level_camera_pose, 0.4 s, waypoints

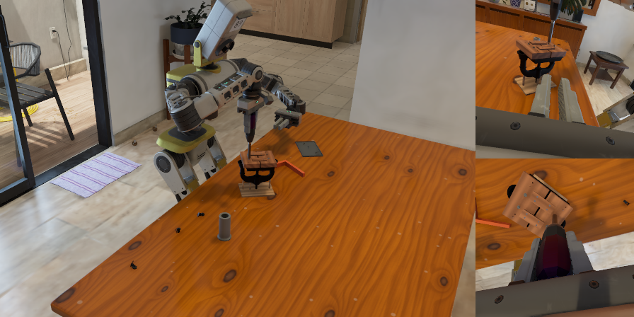R 70 712 1570, 1 100 0, -55 1 -84, 32. L 198 817 1822, -51 8 -85, -86 2 52, 12. Base. Camera 993, 2 47 88, 100 -3 0
R517678642501600500445501416032 L550704705449508415414502552012 B500500500

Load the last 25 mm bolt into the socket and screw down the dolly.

R517679642501600500445501416022
